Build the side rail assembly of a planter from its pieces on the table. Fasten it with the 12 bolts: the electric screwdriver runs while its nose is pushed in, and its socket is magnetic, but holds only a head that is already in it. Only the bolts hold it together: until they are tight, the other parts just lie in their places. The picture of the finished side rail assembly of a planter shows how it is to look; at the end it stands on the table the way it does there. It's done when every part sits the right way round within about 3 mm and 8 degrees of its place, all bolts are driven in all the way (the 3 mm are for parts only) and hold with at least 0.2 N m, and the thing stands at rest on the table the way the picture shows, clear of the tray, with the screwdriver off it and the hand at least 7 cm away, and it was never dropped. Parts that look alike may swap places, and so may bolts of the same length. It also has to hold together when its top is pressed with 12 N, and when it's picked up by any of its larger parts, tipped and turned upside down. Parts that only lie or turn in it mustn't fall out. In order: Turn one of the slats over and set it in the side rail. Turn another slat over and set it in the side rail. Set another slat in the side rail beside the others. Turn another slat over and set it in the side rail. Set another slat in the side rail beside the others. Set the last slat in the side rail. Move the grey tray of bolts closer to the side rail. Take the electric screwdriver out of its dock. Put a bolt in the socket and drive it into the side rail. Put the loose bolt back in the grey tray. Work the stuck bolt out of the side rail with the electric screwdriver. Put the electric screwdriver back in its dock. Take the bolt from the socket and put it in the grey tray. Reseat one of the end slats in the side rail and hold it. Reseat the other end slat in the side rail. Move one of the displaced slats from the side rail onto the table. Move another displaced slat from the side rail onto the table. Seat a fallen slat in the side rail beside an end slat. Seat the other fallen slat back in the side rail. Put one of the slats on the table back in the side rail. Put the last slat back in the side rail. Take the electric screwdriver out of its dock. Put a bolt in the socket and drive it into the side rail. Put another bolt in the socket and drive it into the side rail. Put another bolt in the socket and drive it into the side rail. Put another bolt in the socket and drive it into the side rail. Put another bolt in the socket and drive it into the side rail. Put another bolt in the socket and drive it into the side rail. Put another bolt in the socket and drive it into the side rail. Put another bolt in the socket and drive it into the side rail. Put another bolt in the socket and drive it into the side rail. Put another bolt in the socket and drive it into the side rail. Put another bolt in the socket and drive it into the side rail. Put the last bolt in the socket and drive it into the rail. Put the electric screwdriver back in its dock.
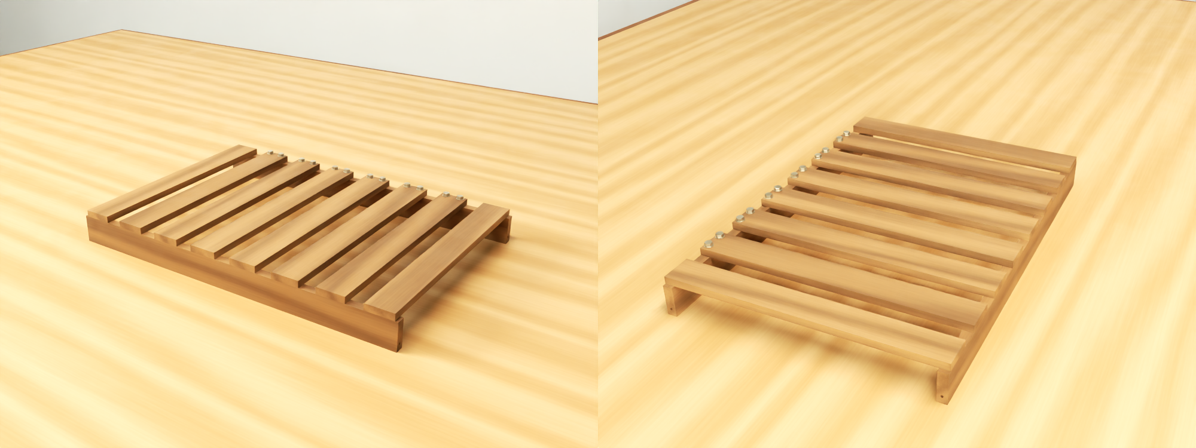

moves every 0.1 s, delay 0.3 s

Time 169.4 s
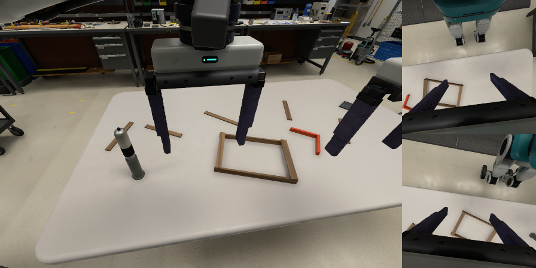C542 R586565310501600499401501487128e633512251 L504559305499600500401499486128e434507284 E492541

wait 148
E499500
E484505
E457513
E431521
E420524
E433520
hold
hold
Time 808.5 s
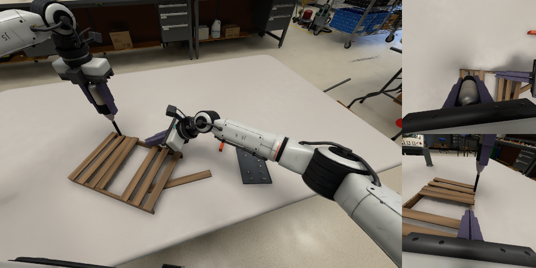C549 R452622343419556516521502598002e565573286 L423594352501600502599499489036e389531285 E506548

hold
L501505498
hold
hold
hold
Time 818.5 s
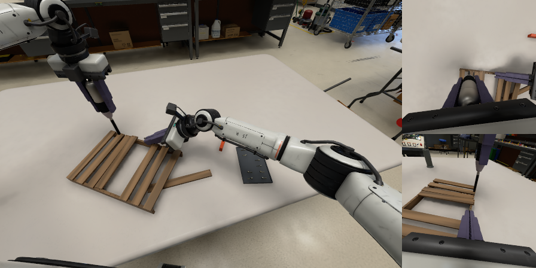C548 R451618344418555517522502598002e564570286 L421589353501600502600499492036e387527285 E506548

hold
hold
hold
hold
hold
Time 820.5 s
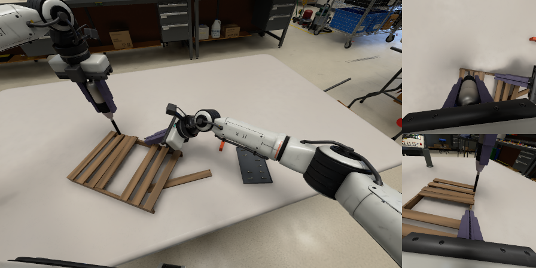C548 R451619344419555517522501598002e564570286 L422590353501600502600499500036e387527286 E506548

L501499500502487497500
hold
L501498500
hold
hold
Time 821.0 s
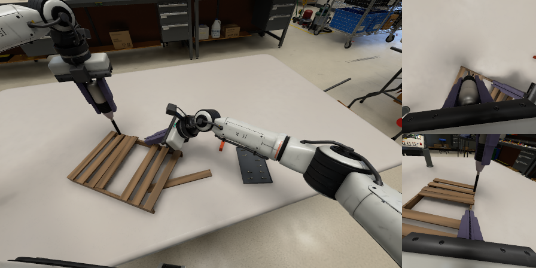C548 R451619344419555517522501598002e564570286 L422590353500600503597499525036e387527286 E506548

hold
hold
hold
hold
hold
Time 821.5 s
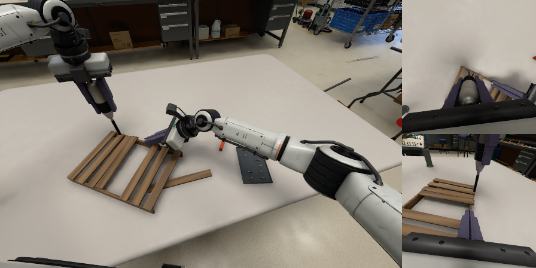C548 R451619344419555517522501598002e564570286 L422590353500600503597499526036e387527286 E506548

hold
hold
hold
hold
hold
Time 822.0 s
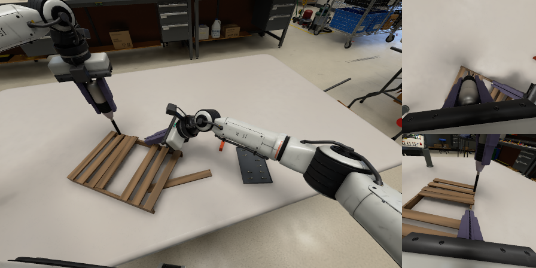C548 R451619344419555517522501598002e564570286 L422590353500600503597499525036e387527286 E506548

hold
hold
hold
hold
hold
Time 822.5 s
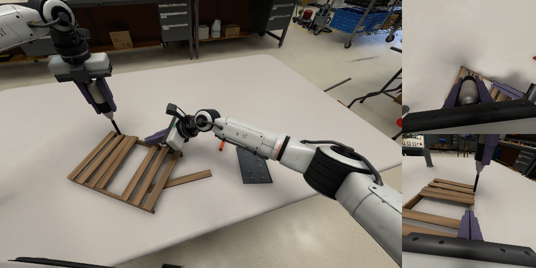C548 R451619344419555517522502598002e564570286 L422590353500600503597499525036e387527286 E506548

hold
hold
hold
hold
hold
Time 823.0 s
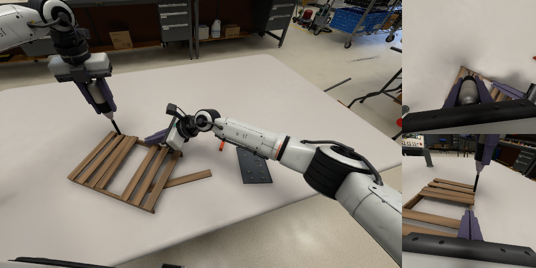C548 R451619344419555517522502598002e564570286 L422590353500600503597499525036e387527286 E506548

hold
hold
hold
hold
hold
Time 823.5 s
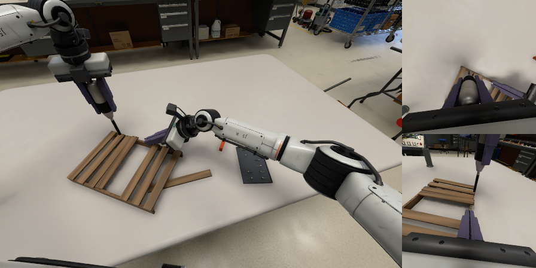C548 R451619344419555517522502598002e564570286 L422590353500600503597499525036e387527286 E506548

hold
hold
hold
hold
hold
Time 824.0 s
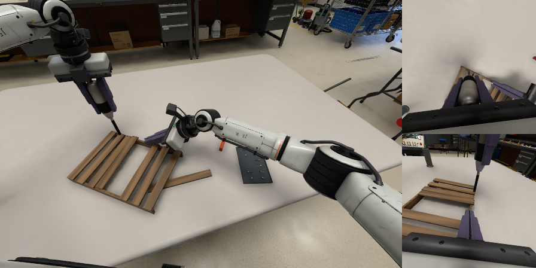C548 R451619344419555517522502598002e564570286 L422590353500600503597499525036e387527286 E506548

hold
hold
hold
hold
hold
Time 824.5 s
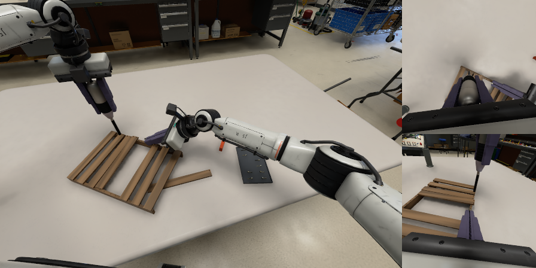C548 R451619344419555517522502598002e564570286 L422590353500600503597499525036e387527286 E506548

hold
hold
hold
hold
hold
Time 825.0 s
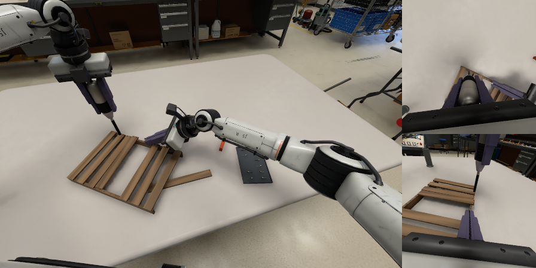C548 R451619344419555517522502598002e564570286 L422590353500600503597499525036e387527286 E506548

hold
hold
hold
hold
hold
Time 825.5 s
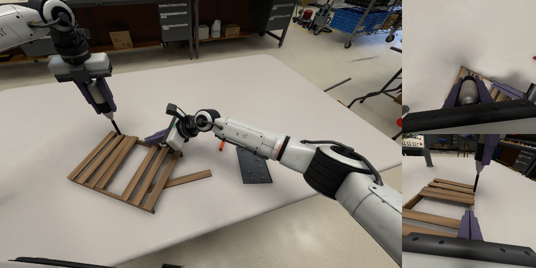C548 R451619344419555517522502598002e564570286 L422590353500600503597499525036e387527286 E506548

hold
hold
hold
hold
hold
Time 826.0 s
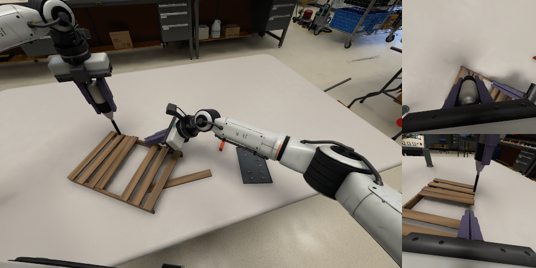C548 R451619344419555517522502598002e564570286 L422590353500600503597499525036e387527286 E506548

hold
hold
hold
hold
L501498500
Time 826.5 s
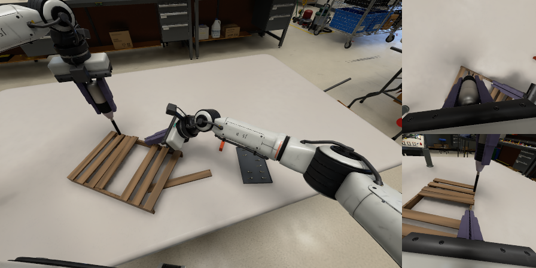C548 R451619344419556517522502598002e564570286 L422590353500600503597499525036e387527286 E506548

hold
hold
hold
hold
hold
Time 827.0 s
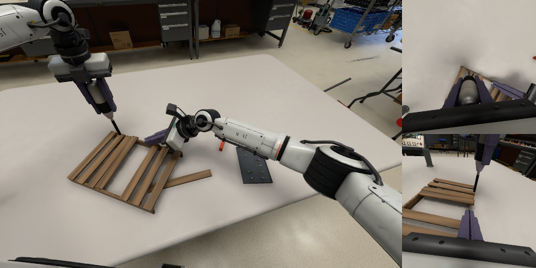C548 R451619344419556517522502598002e564570286 L422590353500600503597499525036e387527286 E506548

hold
hold
hold
hold
hold
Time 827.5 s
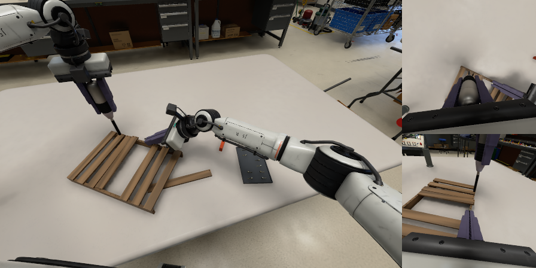C548 R451619344419556517522502598002e564570286 L422590353500600503597499525036e387527286 E506548

hold
hold
hold
hold
hold
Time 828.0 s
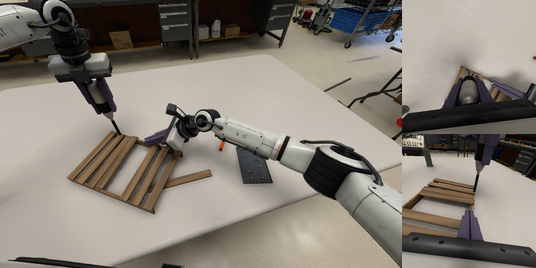C548 R451619344419556517522502598002e564570286 L422590353500600503597499525036e387527286 E506548

hold
hold
hold
hold
hold
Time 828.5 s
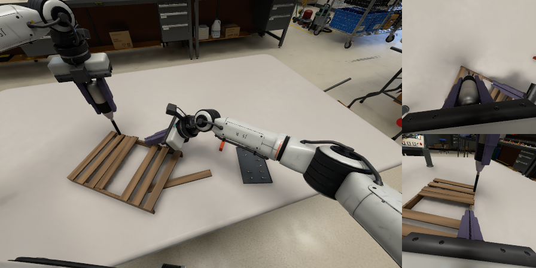C548 R451619344419556517522502598002e564570286 L422590353500600503597499525036e387527286 E506548

hold
hold
hold
hold
hold
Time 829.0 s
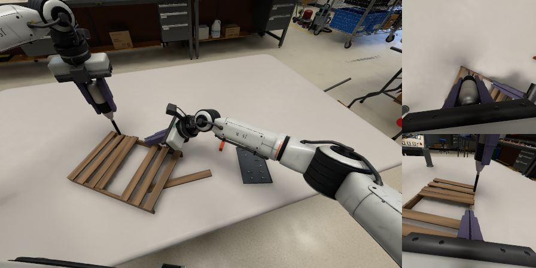C548 R451619344419556517522502598002e564570286 L422590353500600503597499525036e387527286 E506548

hold
hold
hold
hold
hold
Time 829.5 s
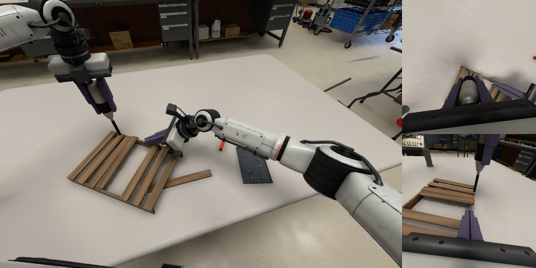C548 R451619344419556517522502598002e564570286 L422590353500600503597499525036e387527286 E506548

hold
L501499500502503497500
L501500500502511497500
L501500500502517497500
R501506500 L501500500502518496500
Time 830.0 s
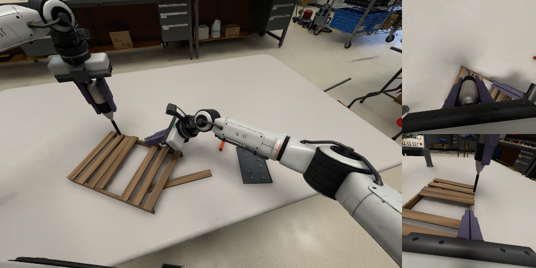C548 R451619344419556517522502598002e564570286 L422590353500600503597499525036e387527286 E506548

L501500500502518496500
R501506500 L501500500502519496500
L501500500502518496500
L501499500502516496500
L500499500501512495500
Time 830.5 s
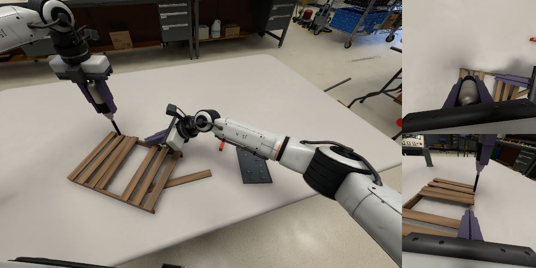C548 R451619344419556517522502598002e564570286 L422591353501600502600499495036e387528286 E506548

L497499501501506493500
L495499502500502490500
L493500502499500488500
L495500501499499489500
hold
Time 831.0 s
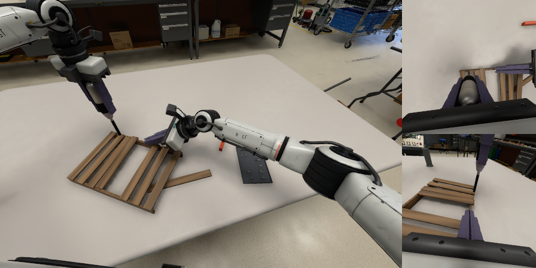C549 R452621343418555517521501598002e565572286 L422592352503600501597497475036e389530284 E506548

hold
R503512499 L499501500
hold
hold
hold
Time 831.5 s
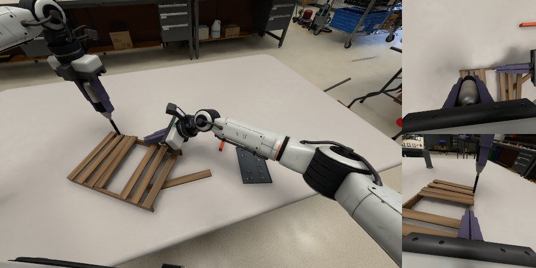C549 R452620343418554517521501598002e565572286 L420592353507600499596493475036e388531285 E506548

hold
hold
hold
hold
hold
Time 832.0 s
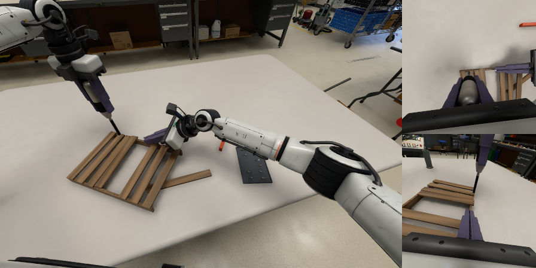C549 R452620343418554517521501598002e565572286 L420592353507600499596492475036e389531285 E506548

hold
hold
hold
hold
hold
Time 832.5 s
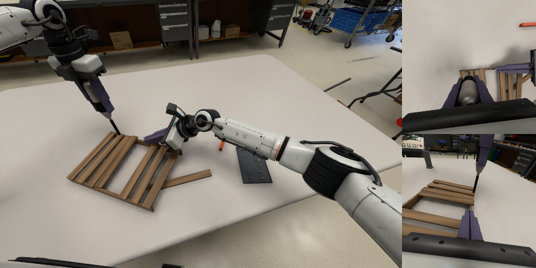C549 R452620343418554517521501598002e565572286 L420592353507600499596493475036e389531285 E506548

hold
hold
hold
hold
hold
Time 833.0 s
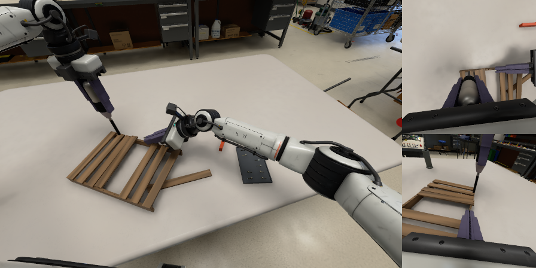C549 R452620343418554517521501598002e565572286 L420592353508600499596492475036e388531285 E506548

hold
hold
hold
hold
hold
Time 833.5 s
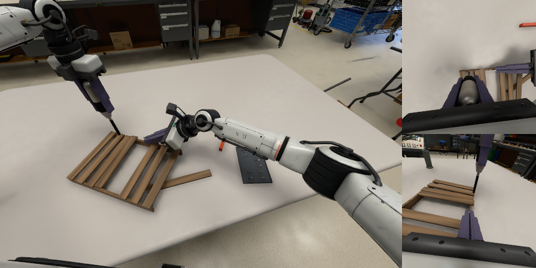C549 R452620343418554517521501598002e565572286 L420592353507600499596493475036e388531285 E506548

hold
hold
hold
hold
hold
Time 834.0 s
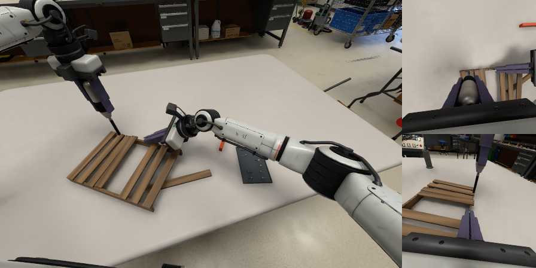C549 R452620343418554517521501598002e565572286 L420592353508600499596493475036e388531285 E506548

hold
hold
hold
hold
hold
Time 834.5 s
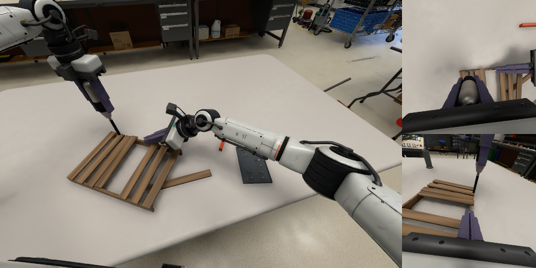C549 R452620343418554517521501598002e565572286 L420592353507600499596493475036e388531285 E506548

hold
hold
hold
hold
L499500499500500492500
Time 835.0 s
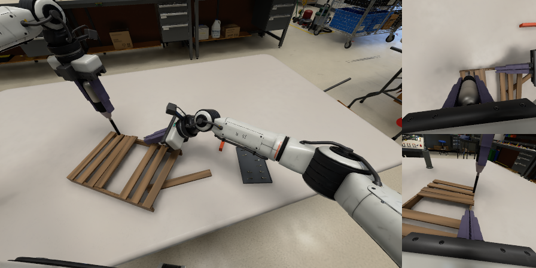C549 R452620343418554517521501598002e565572286 L420592353508600499596493475036e388531285 E506548

hold
hold
hold
hold
hold
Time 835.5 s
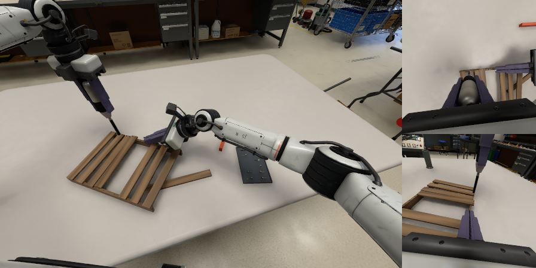C549 R452620343418554517521501598002e565572286 L420592353508600499596492474036e388531284 E506548

hold
hold
L499501499500499492500
hold
hold
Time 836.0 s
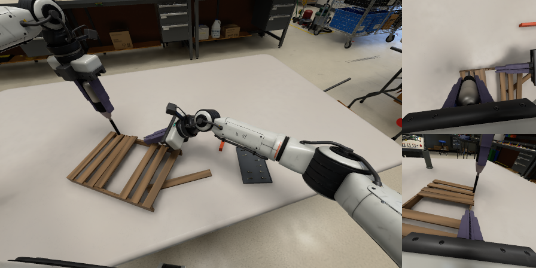C549 R452620343418554517521501598002e565572286 L420592353508600499596492474036e388531284 E506548

hold
hold
hold
hold
hold
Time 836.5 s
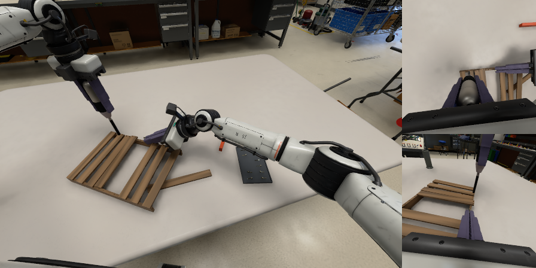C549 R452620343418554517521501598002e565572286 L420592353508600499596492474036e388531284 E506548

hold
hold
hold
hold
hold
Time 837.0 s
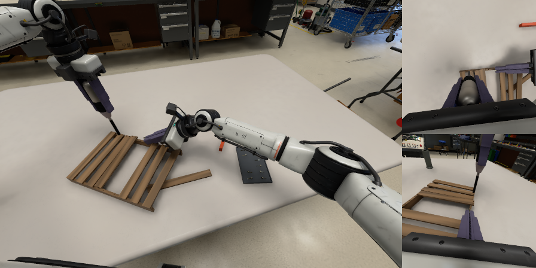C549 R452620343418554517521501598002e565572286 L420592353508600499596492474036e388531284 E506548

hold
hold
hold
hold
hold
